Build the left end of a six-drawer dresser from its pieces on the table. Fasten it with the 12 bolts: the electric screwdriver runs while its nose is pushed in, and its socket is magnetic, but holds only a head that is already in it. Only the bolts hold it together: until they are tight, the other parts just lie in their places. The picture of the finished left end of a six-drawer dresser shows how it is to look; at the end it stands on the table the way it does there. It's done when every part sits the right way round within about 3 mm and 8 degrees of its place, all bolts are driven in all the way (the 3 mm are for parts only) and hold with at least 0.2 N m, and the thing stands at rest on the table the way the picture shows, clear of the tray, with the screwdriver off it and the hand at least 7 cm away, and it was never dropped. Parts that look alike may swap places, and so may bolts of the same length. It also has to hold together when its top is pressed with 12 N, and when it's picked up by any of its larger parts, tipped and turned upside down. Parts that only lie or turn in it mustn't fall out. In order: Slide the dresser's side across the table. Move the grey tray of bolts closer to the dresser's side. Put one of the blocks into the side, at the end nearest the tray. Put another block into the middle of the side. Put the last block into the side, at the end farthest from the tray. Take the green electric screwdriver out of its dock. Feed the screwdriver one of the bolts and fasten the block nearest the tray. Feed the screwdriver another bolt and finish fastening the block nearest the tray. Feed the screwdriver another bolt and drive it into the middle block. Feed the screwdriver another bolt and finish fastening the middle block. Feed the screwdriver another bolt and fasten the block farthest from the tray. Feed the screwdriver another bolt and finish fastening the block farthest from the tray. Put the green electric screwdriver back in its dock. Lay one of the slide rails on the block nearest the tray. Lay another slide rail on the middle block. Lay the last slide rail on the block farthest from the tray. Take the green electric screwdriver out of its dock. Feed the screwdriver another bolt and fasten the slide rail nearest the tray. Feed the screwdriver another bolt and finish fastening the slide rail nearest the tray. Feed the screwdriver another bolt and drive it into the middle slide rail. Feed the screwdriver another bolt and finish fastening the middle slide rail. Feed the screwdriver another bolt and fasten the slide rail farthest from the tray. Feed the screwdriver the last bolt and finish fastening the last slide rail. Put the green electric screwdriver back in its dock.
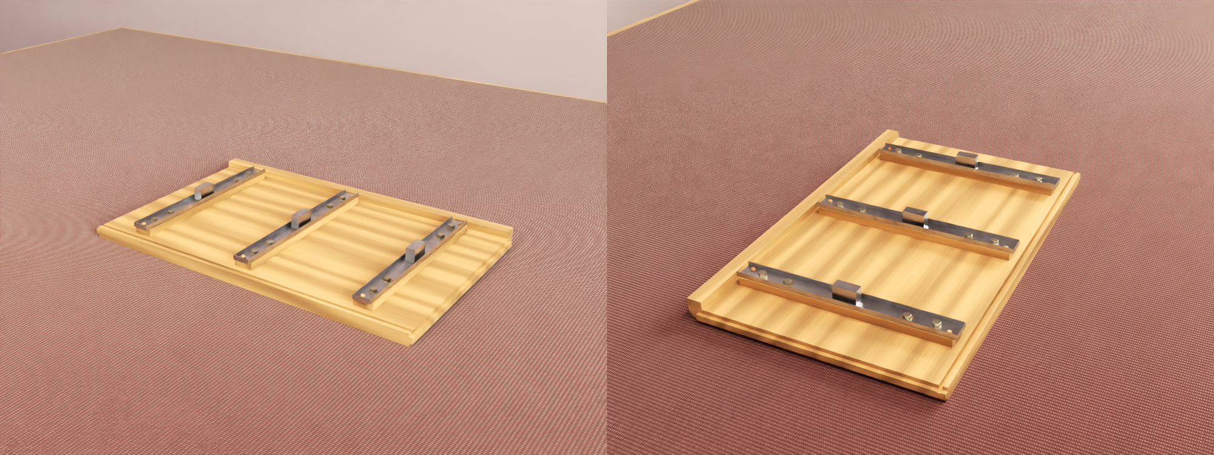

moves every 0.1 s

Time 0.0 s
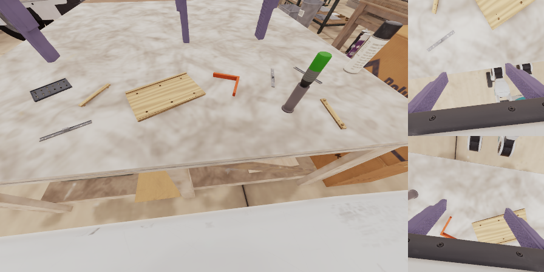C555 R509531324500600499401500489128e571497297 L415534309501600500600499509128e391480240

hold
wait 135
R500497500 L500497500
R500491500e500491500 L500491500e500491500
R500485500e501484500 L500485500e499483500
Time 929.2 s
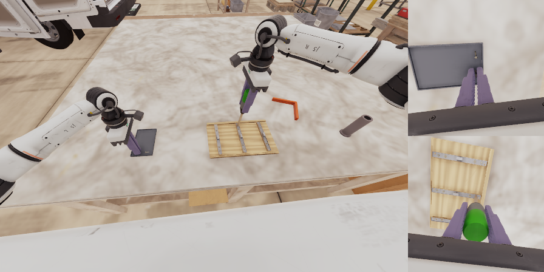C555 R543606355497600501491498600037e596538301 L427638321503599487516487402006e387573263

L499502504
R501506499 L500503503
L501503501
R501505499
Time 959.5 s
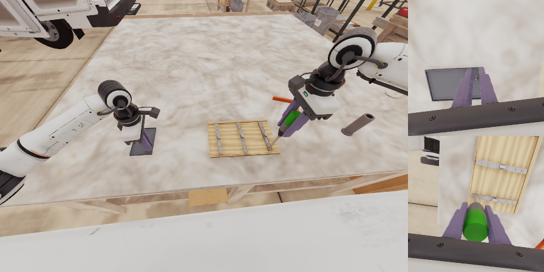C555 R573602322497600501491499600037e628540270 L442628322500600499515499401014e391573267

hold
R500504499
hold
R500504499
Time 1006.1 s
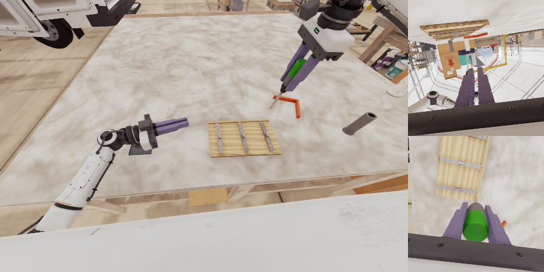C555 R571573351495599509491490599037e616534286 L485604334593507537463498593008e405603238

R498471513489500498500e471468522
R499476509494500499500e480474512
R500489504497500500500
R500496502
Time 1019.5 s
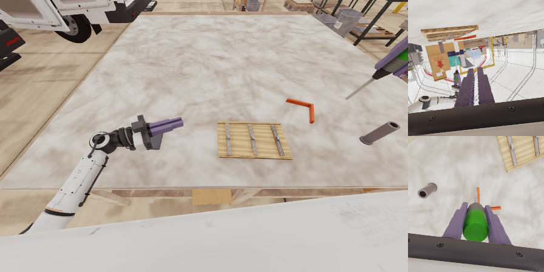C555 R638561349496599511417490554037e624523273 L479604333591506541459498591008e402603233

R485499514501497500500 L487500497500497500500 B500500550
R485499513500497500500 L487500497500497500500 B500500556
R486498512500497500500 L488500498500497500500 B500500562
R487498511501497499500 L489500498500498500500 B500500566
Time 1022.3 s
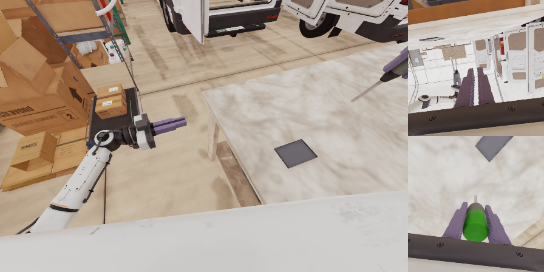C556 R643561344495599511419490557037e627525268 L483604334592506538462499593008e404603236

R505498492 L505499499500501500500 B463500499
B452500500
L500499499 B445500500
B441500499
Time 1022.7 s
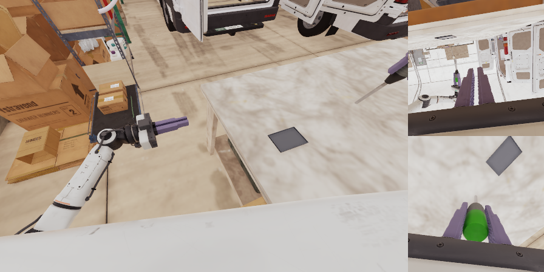C555 R644561342496599511419490558037e628525267 L485604334593506537463499593008e405603238

R500498499 B440500499
B443500500
R499499501 B448500500
R499499502 B456500499
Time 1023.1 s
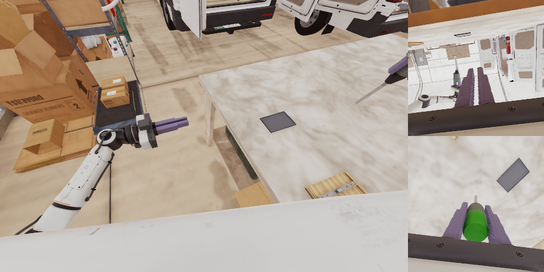C555 R644561343496599512419490558037e628525268 L485603334593506537463499593008e405604238

R500499500 B467500499
B480500500
R499500502 B492500500
R500500501 L501501502500501500500 B500500495
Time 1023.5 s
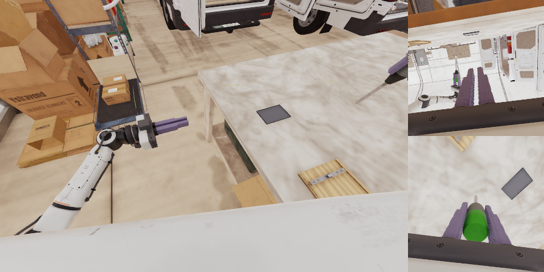C555 R644561342496599512419490558037e628525268 L485603334593506537463499593008e405604238

R504500496500502500500 L505501502500502500500 B502500488
R511499488500503500500 L510500501500503500500 B500500479
R515498482500503500500 L514499500500503500500 B499500470
R516498480500503500500 L515499501500503500500 B499500462
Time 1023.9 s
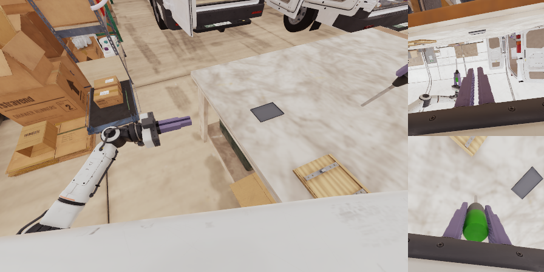C555 R649561338497599511421490561037e630526264 L489604335594506534466499594008e407604241

R515499482500504500500 L515500501500503500500 B500500455
R514499483500504500500 L514500501500503500500 B500500448
R513498483500503500500 L514500501500503500500 B499500442
R512498483500503500500 L513499500500503500500 B499500436
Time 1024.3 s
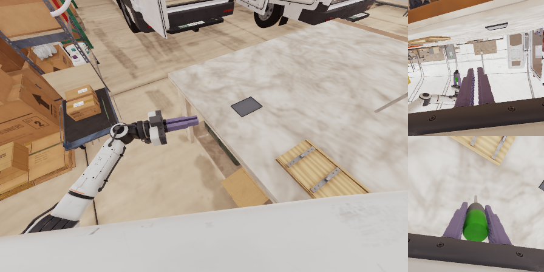C555 R655561330497599512424490565037e633528258 L495604335596506529471499596008e410604245

R510499485500503500500 L511499500500503501500 B500500431
R509499487500502500500 L510500500 B500500427
R507499489500502500500 L508500500500502500500 B500500425
R506498490 L506500500 B500500422
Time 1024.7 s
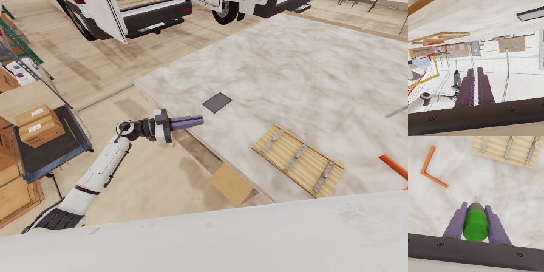C555 R659561324497599512427490568037e634530254 L500603335597506525475499597008e412603248

R504498493500501500500 L505500500500501500500 B500500421
R503499495 L504500500 B500500420
R501499497 B500500421
B500500423
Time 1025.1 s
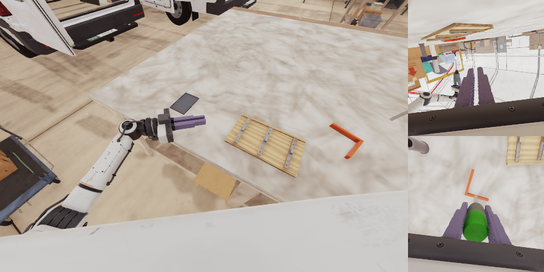C555 R661561322497599512428490568037e635530252 L502604336597506524476499597008e413603249

R498498502 L498500500 B500500425
R496498505 L496500500 B500500428
R494499507500499500500 L494500499500499500500 B500500433
R493499509500498500500 L492500499500498500500 B500500439
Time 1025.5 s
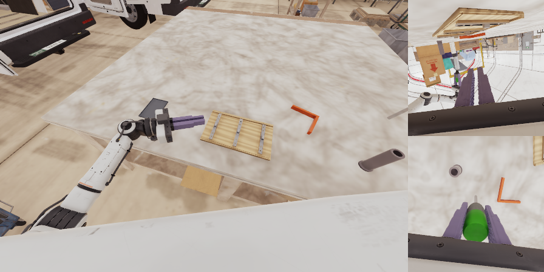C555 R659561324497599512427490568037e634530254 L500604335597507525475499597008e412603249

R492499511500498500500 L490499500500497500500 B500500444
R490498513500498499500 L489500500 B500500450
R489498514500497499500 L488500499500498500500 B500500458
R487499516500497500500 L486500499500497500500 B500500466
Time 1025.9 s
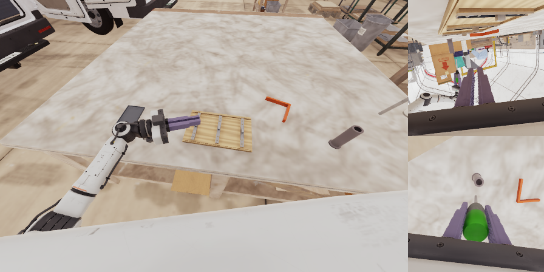C555 R655561329497599512425490565037e633528258 L496604335596507528472499596008e410603246

R486499518500497500500 L485500499500496500500 B500500474
R485498518500496500500 L485500499500496500500e496503489 B500500482
R484498518500496500500 L485500499500497499500 B500500491
R484499518500497500500e494493511 L484500498500497499500
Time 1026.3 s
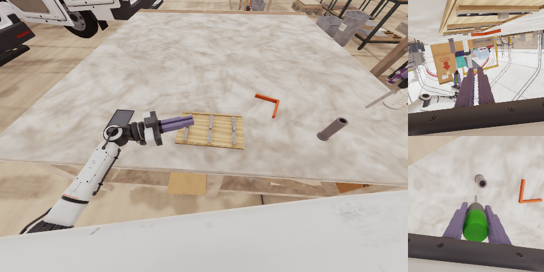C555 R649561337496599511421490561037e630527264 L489603335594506533467499594008e407604241

R486498516501497499500 L486500498500497500500e493499490
R491498510 L491500499501498500500
R496499504500499500500 L496500499500499500500
hold
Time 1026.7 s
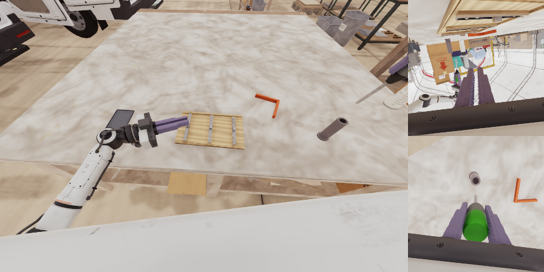C555 R645561342497599512419490558037e628526267 L485603334593506537463499593008e405604238

R499499500
hold
hold
L499500500
R500498500
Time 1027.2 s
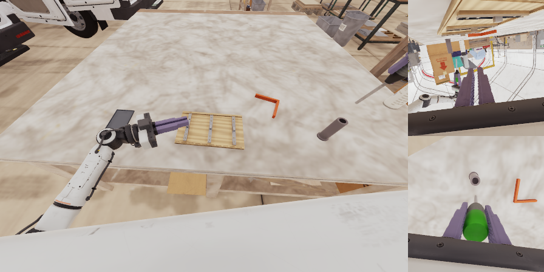C555 R644561342496599512419490558037e628526268 L485603334593506537463499593008e405604238

R500499500 L500500500
hold
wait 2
R499500499499500500500
R498503500497500500500
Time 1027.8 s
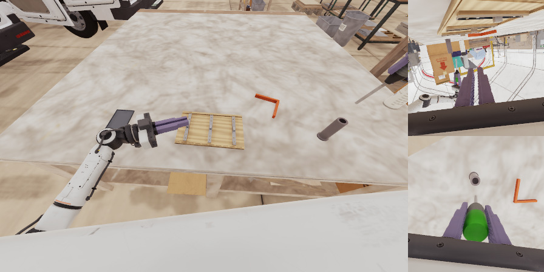C555 R644561342496599511419491558037e628526268 L485603334593506537463499593008e405604238

R497506500495500499500
R497509500494499499500
R497509500494499499500
R497508500494500499500
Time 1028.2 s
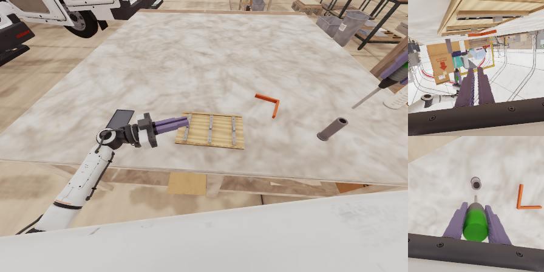C555 R643566342497600502419496558037e625525272 L485603334593506537463499593008e405604238

R497506500495500500500
hold
hold
hold
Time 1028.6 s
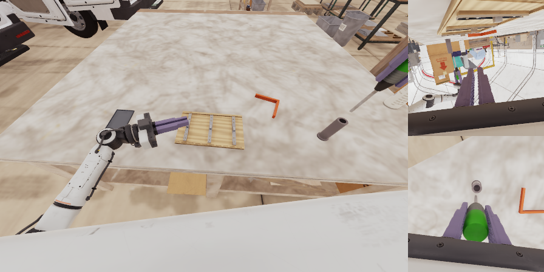C555 R642568342497600498419499558037e624525275 L485603334593506537463499593008e405604238

hold
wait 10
R500499499
R498501496
R495504493
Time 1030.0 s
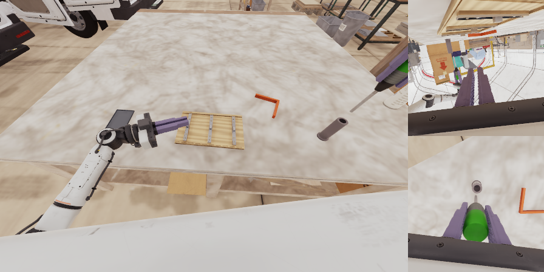C555 R642568342497600498419499558037e624526274 L485603334593506537463499593008e405604238

R491507490
R490511489
R493516492
R496520497
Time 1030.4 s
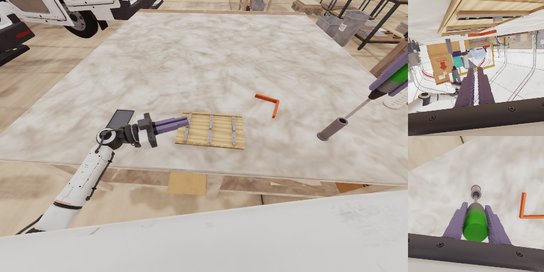C555 R639573338497600498419499558037e629529268 L485603334593506537463499593008e405604238

R499524500
R500528501
R500532500
R500533499
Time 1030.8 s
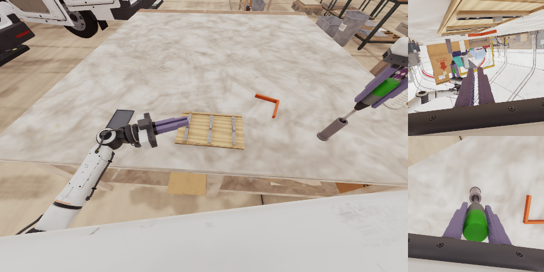C555 R638587338497600498419499558037e630533265 L485603334593506537463499593008e405604238

R499531499
R499526499
R500518499
R500512499
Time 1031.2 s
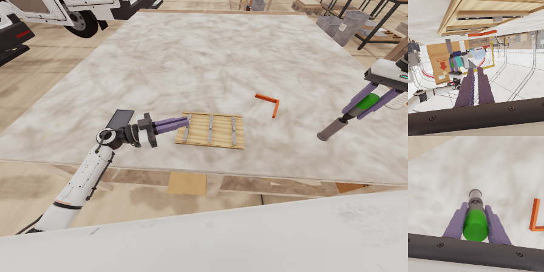C555 R638599337497600498419499558037e631536263 L485603334593506537463499593008e405604238

R500508500
R501507499
R501505500
hold
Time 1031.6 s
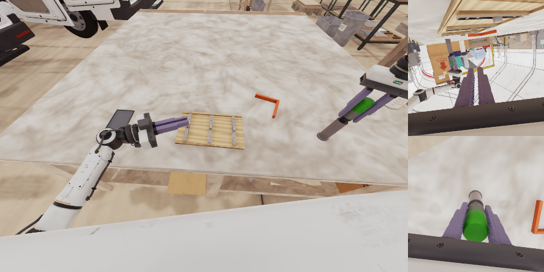C555 R638602337496600497419499558037e631537263 L485603334593506537463499593008e405604238

R501501501
hold
hold
R502501501
hold
R502502501500500499533
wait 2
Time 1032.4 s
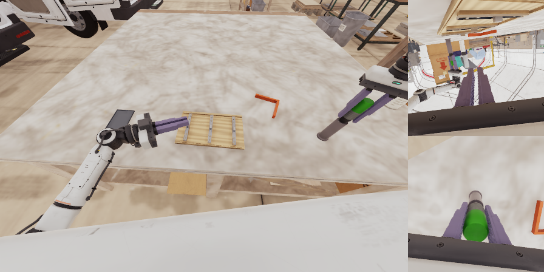C555 R638602337497600497419499558037e631537264 L485603334593506537463499593008e405604238

hold
hold
hold
hold
